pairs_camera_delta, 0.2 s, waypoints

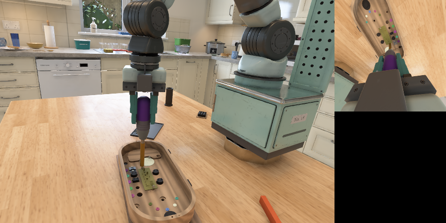R -59 15 503, -7 93 35, -99 -2 -13, 34. Camera 370, 7 -94 -35

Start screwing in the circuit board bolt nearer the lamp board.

position x=+2 y=-7 z=-12 rotation rx=-0.1 ry=+0.0 rz=+0.1 grip=-34
